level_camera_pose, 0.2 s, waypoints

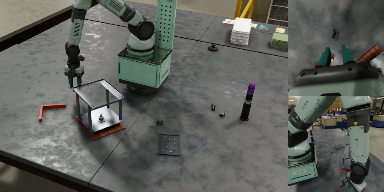R -343 938 1595, 1 100 0, 99 -1 -17, 36. Camera 1026, 2 53 85, 100 -4 0
R414735649501600500599499483036

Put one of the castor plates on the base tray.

R414739652501600500588499453030
